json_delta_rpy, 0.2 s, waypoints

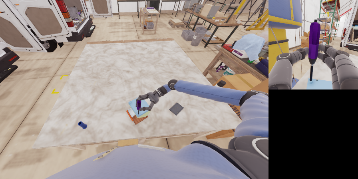R 452 -74 337, -54 84 0, 84 54 1, 23, tips 0 -24 176, 15 23 177, -15 22 178. Base. Head -4 51. Camera 131 -13 951, 62 -4 -78, -7 -100 0

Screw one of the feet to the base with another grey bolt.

{"arm": {"position": {"x": 0.2, "y": -0.1, "z": -1.9}, "rotation": {"roll": -0.1, "pitch": 0.0, "yaw": 0.0}, "grip": 0.06, "thumb": {"thumb_x": 0.0, "thumb_y": 29.9, "thumb_z": -13.9}, "index": {"index_x": 0.0, "index_y": -22.8, "index_z": -8.8}, "middle": {"middle_x": 0.0, "middle_y": -24.8, "middle_z": -10.3}}, "base": {"forward": 0.0, "left": 0.1, "turn_left": 0.0}}
